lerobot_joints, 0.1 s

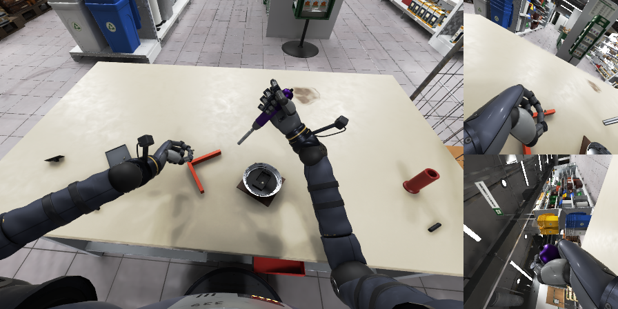R joints 15 7 -12 97 127 -36 24, 556 -51 1073, -8 71 70, 98 17 -6, 0, tips 35 60 105, 19 35 72, 5 35 71, -9 32 64, -22 31 61. L joints 16 59 -45 123 14 -35 122, 502 155 854, 30 -80 -51, -89 -43 15, 0, tips 19 -41 106, 19 -54 107, 7 -44 64, -10 -42 57, -22 -41 52. Torso joints 656. Base. Camera 125 5 1359, 60 4 -80, 7 -100 0
{"right_j1.pos": 15.2, "right_j2.pos": 7.5, "right_j3.pos": -12.2, "right_j4.pos": 96.9, "right_j5.pos": 127.2, "right_j6.pos": -35.7, "right_j7.pos": 24.0, "right_grip.pos": 0, "right_thumb_x.pos": 34.6, "right_thumb_y.pos": 60.4, "right_thumb_z.pos": 105.0, "right_index_x.pos": 19.3, "right_index_y.pos": 35.5, "right_index_z.pos": 71.9, "right_middle_x.pos": 5.4, "right_middle_y.pos": 35.0, "right_middle_z.pos": 71.0, "right_ring_x.pos": -9.2, "right_ring_y.pos": 32.1, "right_ring_z.pos": 63.9, "right_little_x.pos": -21.6, "right_little_y.pos": 31.1, "right_little_z.pos": 60.7, "left_j1.pos": 16.3, "left_j2.pos": 58.9, "left_j3.pos": -44.6, "left_j4.pos": 122.8, "left_j5.pos": 13.6, "left_j6.pos": -35.5, "left_j7.pos": 122.1, "left_grip.pos": 0, "left_thumb_x.pos": 18.7, "left_thumb_y.pos": -40.5, "left_thumb_z.pos": 105.6, "left_index_x.pos": 19.1, "left_index_y.pos": -53.6, "left_index_z.pos": 107.4, "left_middle_x.pos": 6.8, "left_middle_y.pos": -44.3, "left_middle_z.pos": 64.2, "left_ring_x.pos": -9.9, "left_ring_y.pos": -41.9, "left_ring_z.pos": 57.3, "left_little_x.pos": -21.5, "left_little_y.pos": -40.8, "left_little_z.pos": 52.2, "t1.pos": 655.8, "forward.pos": 0.0, "left.pos": 0.0, "turn_left.pos": 0.0}

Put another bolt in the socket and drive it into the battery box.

{"right_j1.pos": 15.3, "right_j2.pos": 7.6, "right_j3.pos": -12.3, "right_j4.pos": 97.1, "right_j5.pos": 127.1, "right_j6.pos": -35.5, "right_j7.pos": 24.2, "right_grip.pos": 0, "right_thumb_x.pos": 34.4, "right_thumb_y.pos": 72.5, "right_thumb_z.pos": 98.0, "right_index_x.pos": 20.7, "right_index_y.pos": 45.4, "right_index_z.pos": 53.9, "right_middle_x.pos": 5.7, "right_middle_y.pos": 42.0, "right_middle_z.pos": 53.1, "right_ring_x.pos": -9.7, "right_ring_y.pos": 43.0, "right_ring_z.pos": 52.9, "right_little_x.pos": -21.9, "right_little_y.pos": 42.1, "right_little_z.pos": 49.6, "left_j1.pos": 15.6, "left_j2.pos": 51.9, "left_j3.pos": -45.6, "left_j4.pos": 119.2, "left_j5.pos": 10.3, "left_j6.pos": -26.3, "left_j7.pos": 119.4, "left_grip.pos": 0, "left_thumb_x.pos": 19.2, "left_thumb_y.pos": -43.2, "left_thumb_z.pos": 104.4, "left_index_x.pos": 20.0, "left_index_y.pos": -51.4, "left_index_z.pos": 105.5, "left_middle_x.pos": 6.7, "left_middle_y.pos": -44.4, "left_middle_z.pos": 64.6, "left_ring_x.pos": -10.0, "left_ring_y.pos": -41.8, "left_ring_z.pos": 57.4, "left_little_x.pos": -20.7, "left_little_y.pos": -40.4, "left_little_z.pos": 52.8, "t1.pos": 655.8, "forward.pos": 0.0, "left.pos": 0.0, "turn_left.pos": 0.0}
